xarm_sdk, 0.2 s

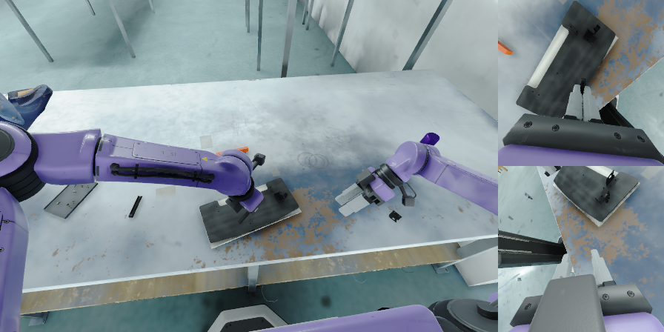R 387 -318 114, -12 67 -73, 89 -26 -38, 39. L 416 -57 114, 10 -22 -97, -79 -61 6, 6. Base. Camera 125 -10 675, 61 -8 -78, -14 -99 0
right.set_servo_cartesian([387.1, -318.0, 113.7, -152.3, -34.5, 57.2])
right.set_gripper_position(357)
left.set_servo_cartesian([416.1, -57.2, 113.8, 176.6, -13.7, -51.3])
left.set_gripper_position(53)
base.move(0.0, 0.0, 0.0)

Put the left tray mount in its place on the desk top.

right.set_servo_cartesian([383.9, -391.7, 99.4, -166.3, -26.6, 80.5])
left.set_servo_cartesian([406.8, -40.0, 94.4, 179.4, -3.2, -69.2])
left.set_gripper_position(0)
base.move(0.1, 0.0, 0.0)
